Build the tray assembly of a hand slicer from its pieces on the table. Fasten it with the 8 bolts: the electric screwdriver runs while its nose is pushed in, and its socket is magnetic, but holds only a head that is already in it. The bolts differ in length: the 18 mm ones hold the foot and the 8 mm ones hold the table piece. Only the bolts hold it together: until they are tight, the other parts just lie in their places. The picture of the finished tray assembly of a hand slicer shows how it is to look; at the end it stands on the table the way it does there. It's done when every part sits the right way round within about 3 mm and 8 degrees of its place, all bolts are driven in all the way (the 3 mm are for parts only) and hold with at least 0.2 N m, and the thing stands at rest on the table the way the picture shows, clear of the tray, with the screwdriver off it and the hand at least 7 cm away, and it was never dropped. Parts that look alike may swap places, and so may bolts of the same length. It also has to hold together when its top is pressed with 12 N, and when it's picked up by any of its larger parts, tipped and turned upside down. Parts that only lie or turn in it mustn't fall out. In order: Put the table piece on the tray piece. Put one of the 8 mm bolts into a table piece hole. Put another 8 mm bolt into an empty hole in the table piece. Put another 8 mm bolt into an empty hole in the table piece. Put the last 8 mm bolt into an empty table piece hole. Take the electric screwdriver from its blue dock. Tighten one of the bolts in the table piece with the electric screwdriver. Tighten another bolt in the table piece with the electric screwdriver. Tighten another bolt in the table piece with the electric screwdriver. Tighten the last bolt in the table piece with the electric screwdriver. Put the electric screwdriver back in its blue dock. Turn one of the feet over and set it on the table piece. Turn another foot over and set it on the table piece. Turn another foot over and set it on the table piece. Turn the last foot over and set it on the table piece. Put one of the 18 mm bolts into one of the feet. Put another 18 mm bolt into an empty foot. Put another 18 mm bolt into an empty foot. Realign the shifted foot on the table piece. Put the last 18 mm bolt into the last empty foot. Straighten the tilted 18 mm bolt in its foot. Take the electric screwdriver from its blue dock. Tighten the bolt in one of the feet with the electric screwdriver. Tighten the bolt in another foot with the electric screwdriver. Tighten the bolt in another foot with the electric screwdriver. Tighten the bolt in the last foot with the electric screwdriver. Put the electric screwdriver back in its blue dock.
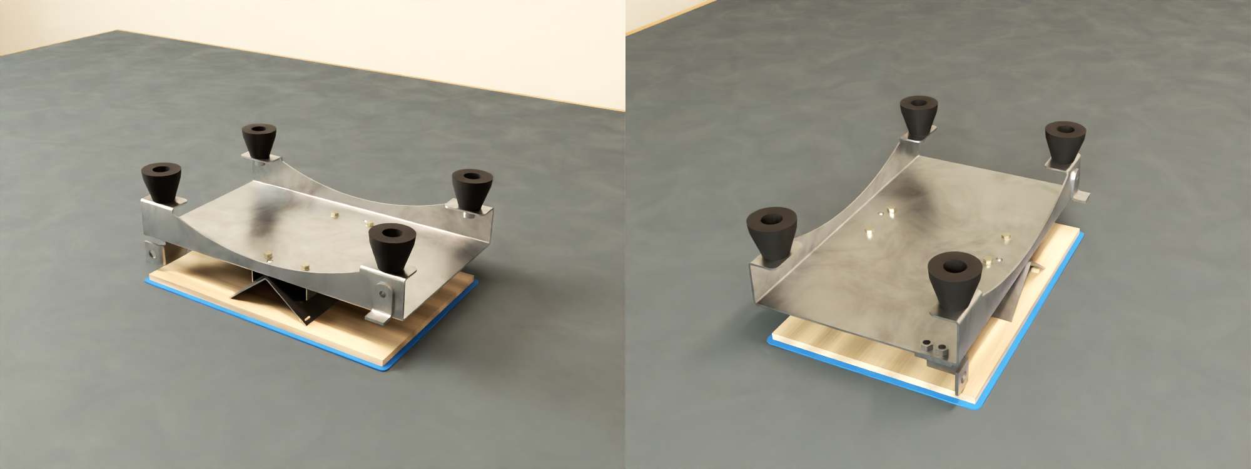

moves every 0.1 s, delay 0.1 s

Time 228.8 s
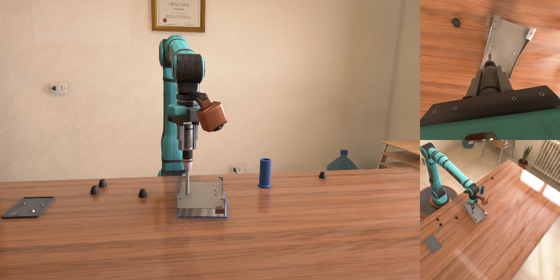C512 R484558501499600500587501550030

R500503501
hold
hold
hold
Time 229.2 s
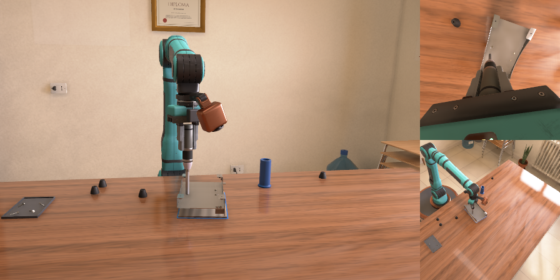C512 R484558501499600500587501550030

hold
hold
hold
R500503501
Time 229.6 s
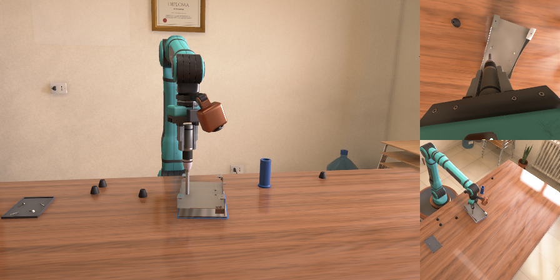C512 R484558501500600500587501550030

hold
hold
hold
R500503501
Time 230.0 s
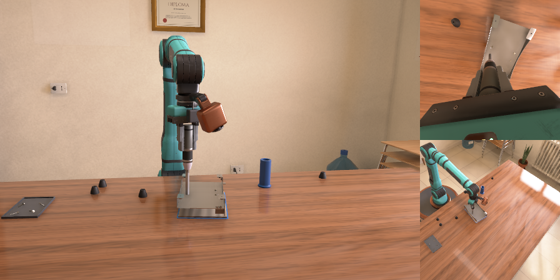C512 R484558501500600500587500550030

hold
hold
R501502502
hold
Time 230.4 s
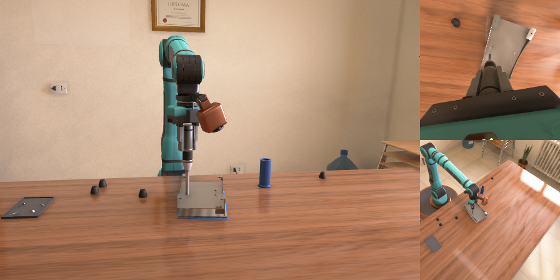C512 R484558501500600500587500550030

R501502501
hold
hold
hold
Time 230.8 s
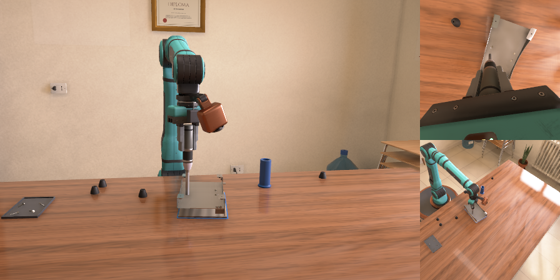C512 R484558501499600500586501550030

hold
hold
R500500501
R500497501
R501491502
